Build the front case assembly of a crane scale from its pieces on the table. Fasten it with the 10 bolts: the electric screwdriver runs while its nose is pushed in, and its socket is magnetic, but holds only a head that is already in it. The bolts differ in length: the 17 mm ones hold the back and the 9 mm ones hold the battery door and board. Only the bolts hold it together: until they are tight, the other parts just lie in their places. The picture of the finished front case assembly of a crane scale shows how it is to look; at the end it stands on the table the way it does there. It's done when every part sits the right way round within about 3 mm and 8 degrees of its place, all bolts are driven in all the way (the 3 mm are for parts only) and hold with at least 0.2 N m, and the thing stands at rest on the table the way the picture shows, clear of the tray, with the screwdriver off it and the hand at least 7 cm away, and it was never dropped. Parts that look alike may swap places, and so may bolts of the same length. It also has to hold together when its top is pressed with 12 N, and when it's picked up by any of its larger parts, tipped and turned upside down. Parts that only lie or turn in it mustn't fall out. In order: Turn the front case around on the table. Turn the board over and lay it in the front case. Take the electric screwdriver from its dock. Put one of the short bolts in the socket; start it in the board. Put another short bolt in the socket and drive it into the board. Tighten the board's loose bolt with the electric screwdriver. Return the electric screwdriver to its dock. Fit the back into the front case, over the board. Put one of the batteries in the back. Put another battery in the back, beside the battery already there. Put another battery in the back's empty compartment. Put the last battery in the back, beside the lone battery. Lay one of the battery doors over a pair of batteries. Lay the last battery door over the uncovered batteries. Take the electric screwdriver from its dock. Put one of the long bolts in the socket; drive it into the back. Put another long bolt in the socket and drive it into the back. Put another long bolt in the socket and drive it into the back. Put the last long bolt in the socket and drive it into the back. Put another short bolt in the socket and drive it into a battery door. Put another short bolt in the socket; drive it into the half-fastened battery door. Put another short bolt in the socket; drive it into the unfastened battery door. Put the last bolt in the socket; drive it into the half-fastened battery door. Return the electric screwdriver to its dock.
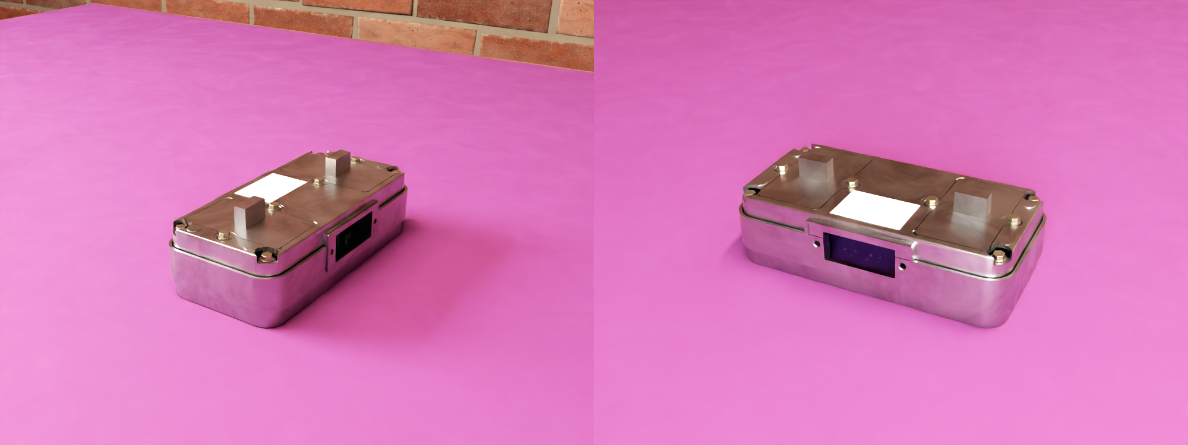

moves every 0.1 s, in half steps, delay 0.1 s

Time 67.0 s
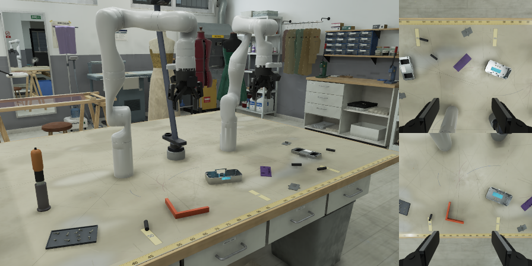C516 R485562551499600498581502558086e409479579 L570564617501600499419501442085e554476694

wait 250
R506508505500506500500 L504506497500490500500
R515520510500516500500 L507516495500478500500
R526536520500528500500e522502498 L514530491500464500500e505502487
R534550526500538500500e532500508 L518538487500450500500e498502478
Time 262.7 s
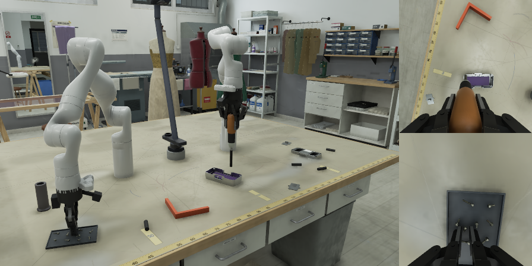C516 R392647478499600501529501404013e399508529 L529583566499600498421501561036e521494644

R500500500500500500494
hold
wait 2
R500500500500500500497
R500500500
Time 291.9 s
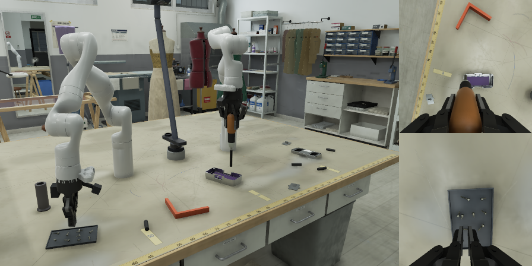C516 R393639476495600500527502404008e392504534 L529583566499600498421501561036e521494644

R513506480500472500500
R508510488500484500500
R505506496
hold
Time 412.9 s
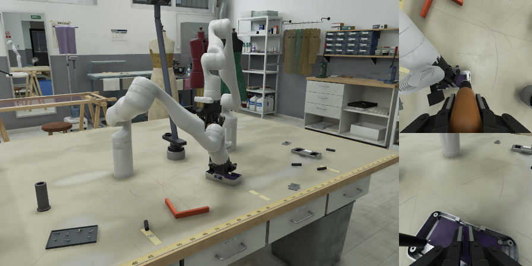C516 R526643590519571567596501471008e447543515 L509599593497600495423501564036e522483665

hold
hold
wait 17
L501498503
L503498508499500502500
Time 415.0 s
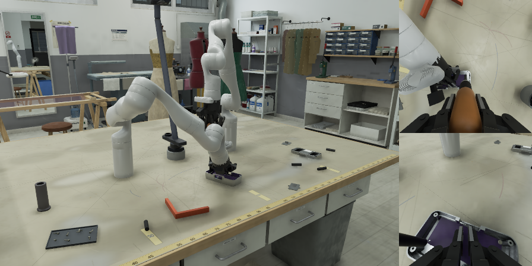C516 R526643590519571567596501471008e447543515 L509599593497600495423501564036e522483666

L504500509
L504506505
L502508501
L500504500
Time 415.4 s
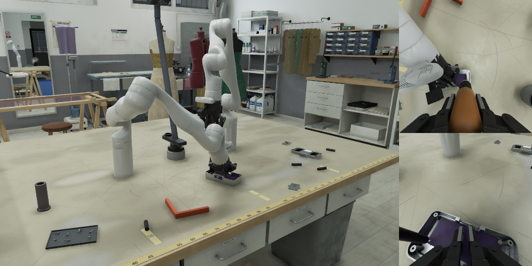C516 R526643590519571567596501471008e447543515 L510601595497600495423501564036e523482666

hold
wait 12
L498498499
L498500499
L498502499
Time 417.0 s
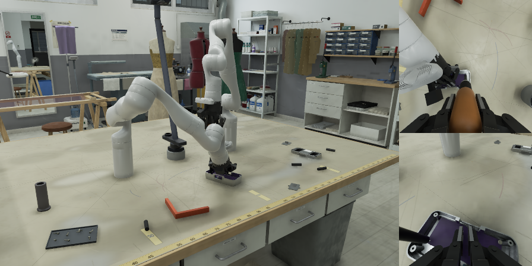C516 R526643590519571567596501471008e447543515 L510601594497600495423501564036e523483666

L500502500
L500502500
hold
L500500500
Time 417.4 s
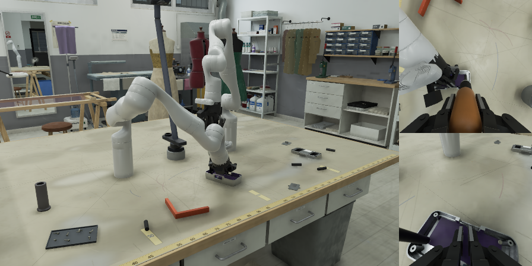C516 R526643590519571567596501471008e447543515 L510602594497600495423501564036e522483666

L498498499
L497498496501500498500
L497500496
L499502497
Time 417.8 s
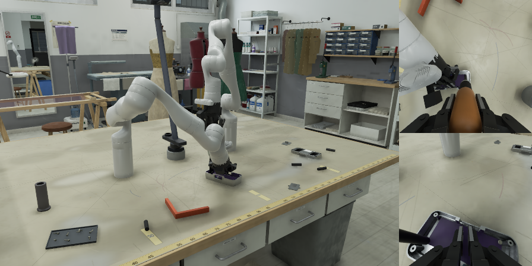C516 R526643590519571567596501471008e447543515 L509602594498600495423501564036e522483665

L500502500
hold
hold
hold
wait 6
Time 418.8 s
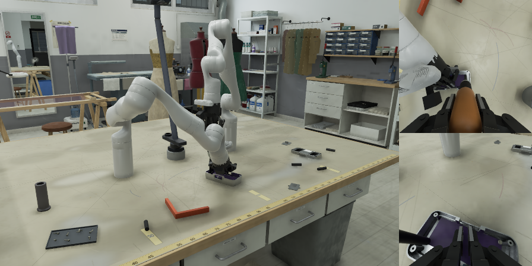C516 R526643590519571567596501471008e447543515 L509603594497600495423501564036e522483665

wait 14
R500502500 L500500500
R500504500
R500506500
R500508500
R500510500
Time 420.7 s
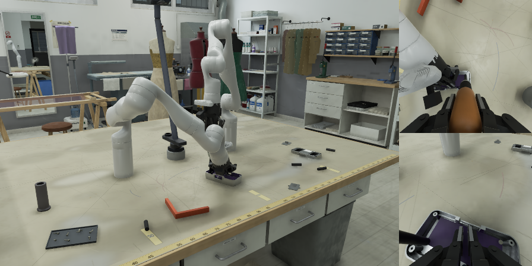C516 R526645590519571567596501471008e447544515 L509603594498600495423501564036e522483665

R500510500 L500500500
R500512500 L500504500
R500514500 L500510500
L500514500
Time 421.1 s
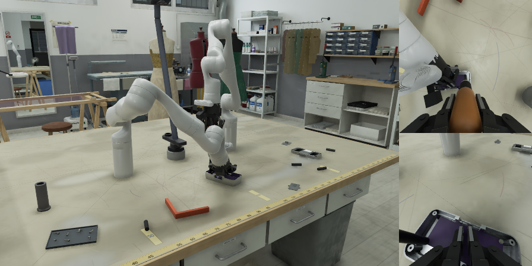C516 R526645590519571568596501472008e447544515 L509603594498600495423501564036e521483664

L500518500
hold
hold
L501514503
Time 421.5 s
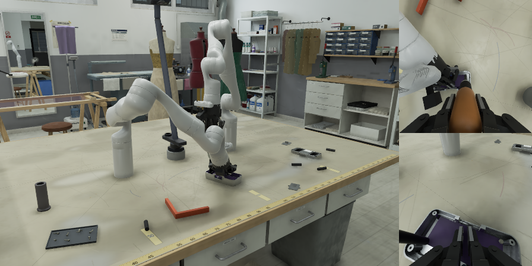C516 R526645590519571567596501472008e447544515 L509604594498600496423501564036e521484664

hold
hold
hold
hold
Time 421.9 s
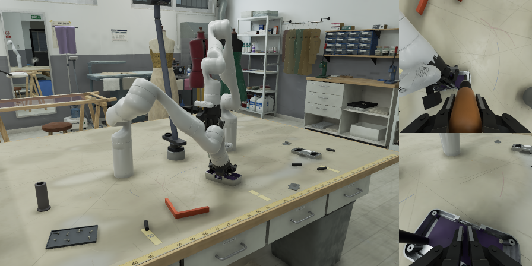C516 R526645589519571567596501472008e447544515 L509604594497600495423501564036e521484664

R499514502
hold
hold
hold
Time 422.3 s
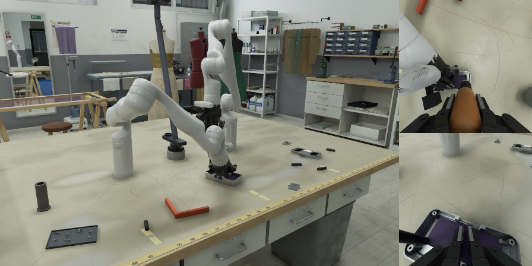C516 R526645589519571567596501471008e447544515 L509604594497600495423501564036e521484664

hold
hold
L499512502
hold
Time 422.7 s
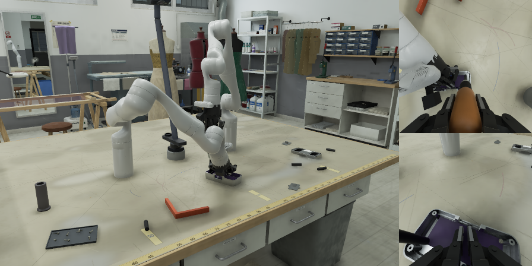C516 R526645589519571568596501471008e447545515 L509604594498600495423501564036e521484663

hold
hold
hold
L502512501
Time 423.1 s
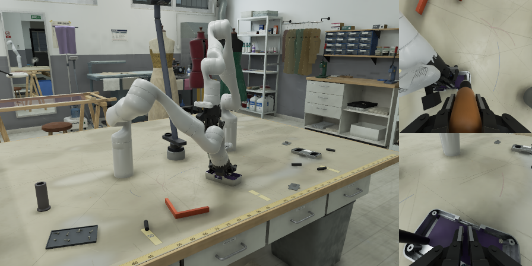C516 R526645589519571568596501471008e447545515 L509605594498600495423501564036e521484663

hold
hold
L499512502
hold
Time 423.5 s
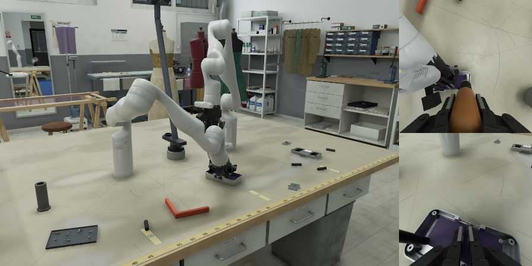C516 R526645589520571567596501471008e447544515 L509605594498600495423501564036e521484663

hold
hold
hold
L501512503
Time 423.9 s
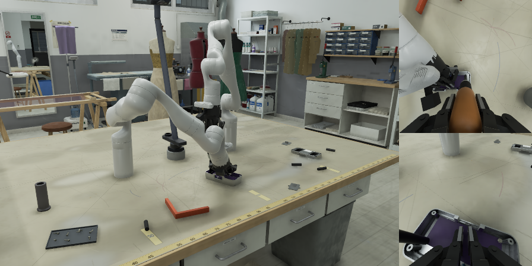C516 R526645589520571567596501471008e447544515 L509605594498600495422501563036e521484663

L501514503
hold
hold
hold
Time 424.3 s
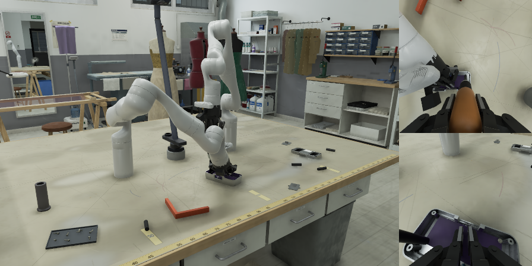C516 R526645589520571567596501471008e447544515 L509605594497600495423501564036e521484663

hold
hold
hold
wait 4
Re497528487
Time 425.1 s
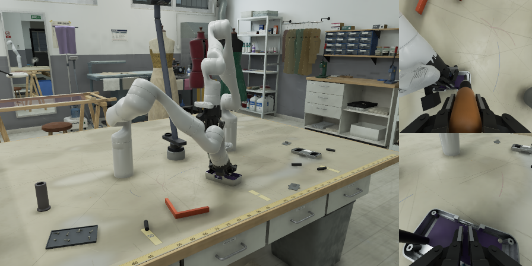C516 R526645589520571567596501471008e447544515 L509605594497600495423501564036e521484663

hold
hold
hold
hold
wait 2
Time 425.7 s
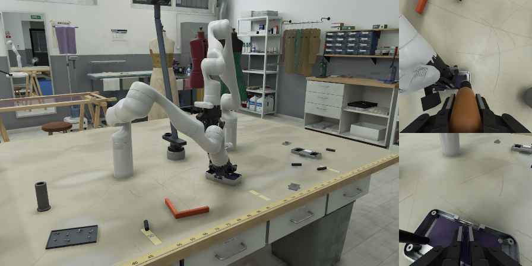C516 R526645589519571567596501471008e446547513 L509605594497600495423501564036e521484663

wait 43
L499512502
L499500502
L499484502
L502462501
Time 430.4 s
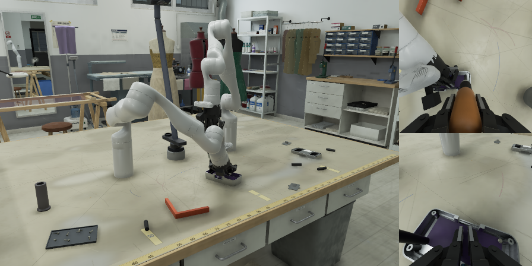C516 R526645589519571567596501471008e446547513 L509604594498600495423501564036e521484664

L505442503
L524440510500506500500
L550458530502512501500
L573476542500518500500
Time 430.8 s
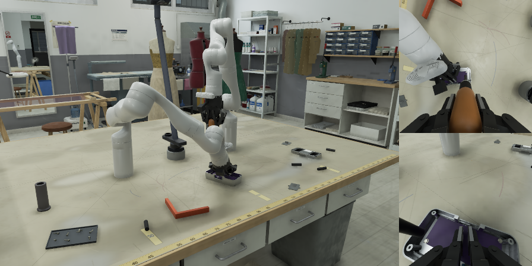C516 R526645589520571567596501471008e446547513 L513594596498600495425501566036e524482669

R498514504 L584486541500524500500
L586494513500526500500e541494512
L583496475500528500500e540504476
L563500443503528499500
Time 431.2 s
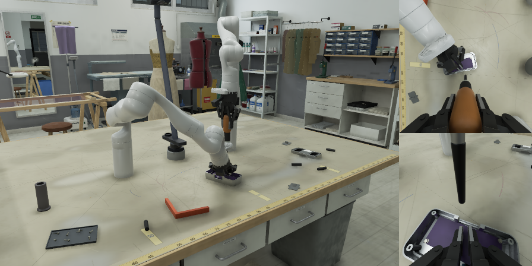C516 R526645589520571567596501471008e446547513 L532591599496600495440501580036e535479674

L547504423501524498500
L530514425498518499500
L520526443500512500500
L511532470500508500500
